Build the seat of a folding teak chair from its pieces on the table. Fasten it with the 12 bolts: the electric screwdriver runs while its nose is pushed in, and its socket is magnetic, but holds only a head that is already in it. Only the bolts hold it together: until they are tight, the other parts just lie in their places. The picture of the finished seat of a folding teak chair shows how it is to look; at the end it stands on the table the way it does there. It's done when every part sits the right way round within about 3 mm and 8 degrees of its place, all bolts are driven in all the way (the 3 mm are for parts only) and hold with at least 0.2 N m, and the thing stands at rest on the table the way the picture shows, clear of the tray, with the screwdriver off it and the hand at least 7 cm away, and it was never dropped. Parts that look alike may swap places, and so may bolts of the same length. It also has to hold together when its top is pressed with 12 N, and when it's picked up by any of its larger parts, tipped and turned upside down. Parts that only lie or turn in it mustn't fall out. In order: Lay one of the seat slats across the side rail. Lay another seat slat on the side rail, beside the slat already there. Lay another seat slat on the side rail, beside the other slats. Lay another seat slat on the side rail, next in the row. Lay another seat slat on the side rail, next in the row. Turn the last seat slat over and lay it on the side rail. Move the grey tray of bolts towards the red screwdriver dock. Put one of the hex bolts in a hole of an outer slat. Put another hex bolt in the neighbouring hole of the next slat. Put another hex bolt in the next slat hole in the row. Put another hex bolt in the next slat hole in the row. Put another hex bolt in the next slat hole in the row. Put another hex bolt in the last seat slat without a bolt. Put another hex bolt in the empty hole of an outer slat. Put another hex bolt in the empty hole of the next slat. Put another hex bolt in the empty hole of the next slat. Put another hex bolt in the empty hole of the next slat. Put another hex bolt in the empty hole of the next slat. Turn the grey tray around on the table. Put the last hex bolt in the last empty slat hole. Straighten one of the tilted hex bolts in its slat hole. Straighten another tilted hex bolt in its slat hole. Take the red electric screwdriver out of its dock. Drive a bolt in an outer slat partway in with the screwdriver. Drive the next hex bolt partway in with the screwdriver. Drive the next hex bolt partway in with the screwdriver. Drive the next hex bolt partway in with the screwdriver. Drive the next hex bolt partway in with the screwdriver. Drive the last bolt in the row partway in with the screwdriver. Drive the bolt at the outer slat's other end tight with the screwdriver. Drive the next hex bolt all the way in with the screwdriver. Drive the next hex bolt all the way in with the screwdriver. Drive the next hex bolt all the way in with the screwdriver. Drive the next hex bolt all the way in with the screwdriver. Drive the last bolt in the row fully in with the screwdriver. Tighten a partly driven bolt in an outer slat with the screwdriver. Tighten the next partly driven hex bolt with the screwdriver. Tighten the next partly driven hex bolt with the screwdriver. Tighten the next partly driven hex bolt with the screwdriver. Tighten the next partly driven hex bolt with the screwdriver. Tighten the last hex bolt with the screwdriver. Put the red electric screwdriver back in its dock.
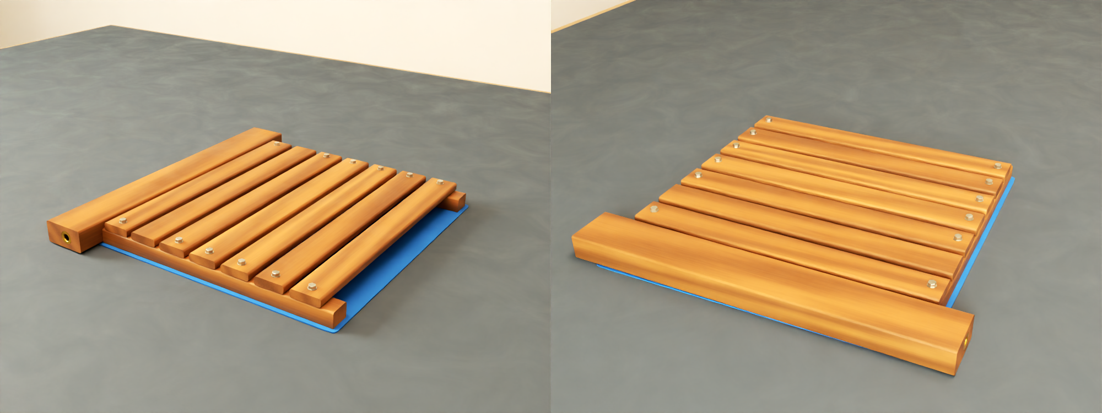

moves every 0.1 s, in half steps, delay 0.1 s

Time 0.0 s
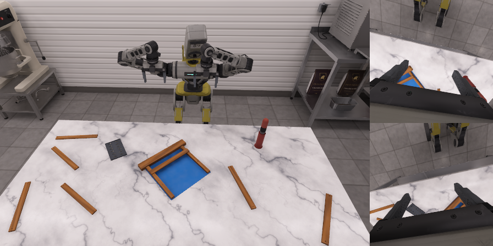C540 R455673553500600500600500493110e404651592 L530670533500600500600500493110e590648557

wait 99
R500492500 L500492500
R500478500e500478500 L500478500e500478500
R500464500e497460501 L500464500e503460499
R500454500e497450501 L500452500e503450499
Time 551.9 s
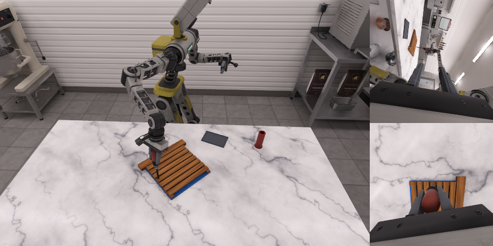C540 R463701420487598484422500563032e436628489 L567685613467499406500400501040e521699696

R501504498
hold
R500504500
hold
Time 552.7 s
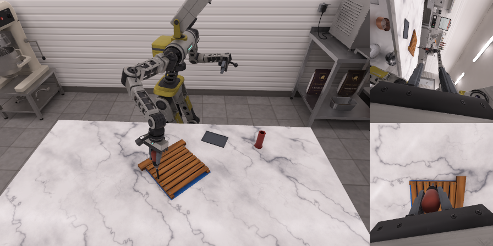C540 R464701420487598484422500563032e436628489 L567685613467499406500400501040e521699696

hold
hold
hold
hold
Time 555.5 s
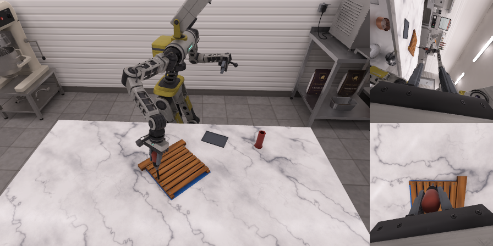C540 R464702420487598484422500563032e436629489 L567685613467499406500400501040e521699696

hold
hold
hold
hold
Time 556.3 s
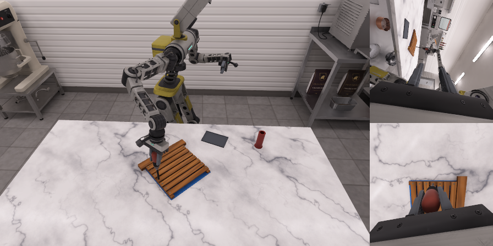C540 R464703420487598484422500563032e437629489 L567685613467499406500400501040e521699696

hold
hold
R500510500
hold
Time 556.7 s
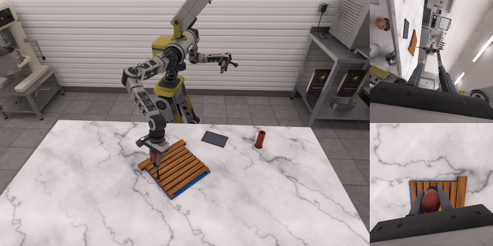C540 R464703420487598484422500563032e437629489 L567685613467499406500400501040e521699696

hold
R500510500
hold
hold
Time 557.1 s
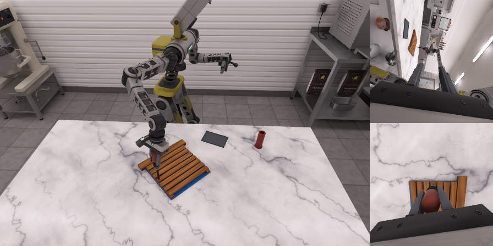C540 R464703420487598484422500563032e437629489 L567685613467499406500400501040e521699696

R500510500
hold
hold
R500510500
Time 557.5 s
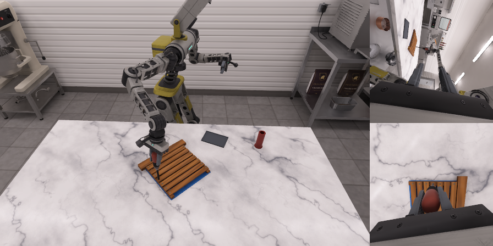C540 R464703420487598484422500563032e437629488 L567685613467499406500400501040e521699696

hold
hold
R500510500
hold
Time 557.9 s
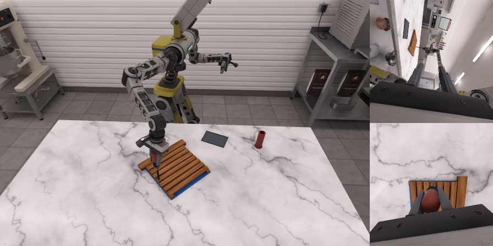C540 R464703420487598484422500563032e437629488 L567685613467499406500400501040e521699696

R500510500
hold
R500510500
hold
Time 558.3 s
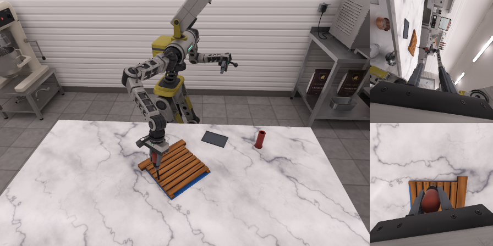C540 R464703420487598484422500563032e437629488 L567685613467499406500400501040e521699696

R500510500
hold
R500510500
hold
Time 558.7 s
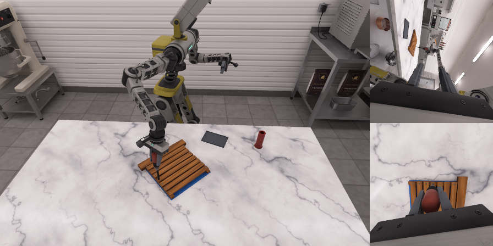C540 R464704420487598484422500562032e437629488 L567685613467499406500400501040e521699696

hold
hold
hold
R500510500
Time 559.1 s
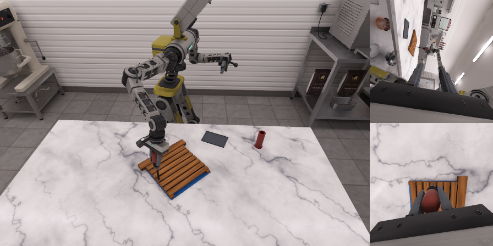C540 R464704420487598484422500563032e437629488 L567685613467499406500400501040e521699696

hold
hold
hold
R500502500
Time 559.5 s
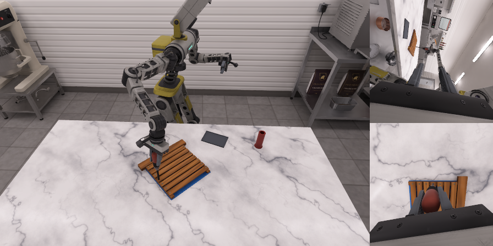C540 R464704420487598484422500563032e437629488 L567685613467499406500400501040e521699696

R500490500
R496478505
R491470511
R482472523
